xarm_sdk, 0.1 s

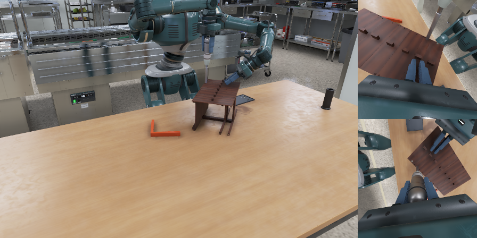R 354 8 325, 0 1 -100, 97 25 0, 34. L 425 88 171, -38 -67 -64, -87 50 0, 9. Base. Camera 1476 -726 621, -79 41 -45, 46 89 0
right.set_servo_cartesian([354.1, 7.7, 325.4, -179.9, -0.4, 104.3])
right.set_gripper_position(264)
left.set_servo_cartesian([424.9, 88.1, 170.6, -179.7, -50.4, -120.2])
left.set_gripper_position(71)
base.move(0.0, 0.0, 0.0)

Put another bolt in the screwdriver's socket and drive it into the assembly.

right.set_servo_cartesian([354.5, 6.3, 334.3, -180.0, -0.5, 104.3])
right.set_gripper_position(0)
left.set_servo_cartesian([424.4, 88.5, 166.7, -180.1, -50.2, -119.9])
left.set_gripper_position(74)
base.move(-0.1, 0.2, 0.0)
